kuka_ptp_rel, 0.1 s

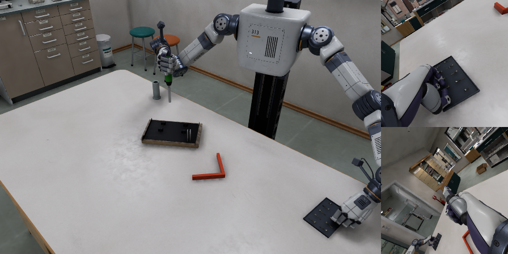R joints 17 42 6 120 90 -51 62, 522 -198 397, 9 100 -4, 100 -9 0, 0, tips 54 100 78, 22 37 69, 5 34 72, -11 38 77, -29 47 79. L joints 41 50 -36 45 99 -62 -50, 592 488 0, -10 -22 -97, -91 41 0, 1, tips 18 -35 106, 18 -59 108, 6 -44 75, -10 -40 66, -21 -39 59. Torso joints 680. Base. Camera 1403 373 856, -69 -41 -59, -51 86 0

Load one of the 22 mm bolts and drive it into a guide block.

L: GRIP(1.3)
